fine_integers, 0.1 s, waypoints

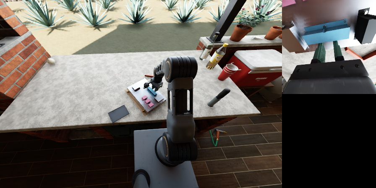R 534 -1 64, -2 3 -100, 85 52 0, 26. Base. Head -4 54. Camera 13 161 716, 59 -4 -81, -7 -100 0
53430,-66,6431,-15146,-27104,-243,2587,0,0,0,-687,9433

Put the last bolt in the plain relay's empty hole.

53410,-81,6586,-15141,-27097,-240,2587,5,1,3,-708,9427
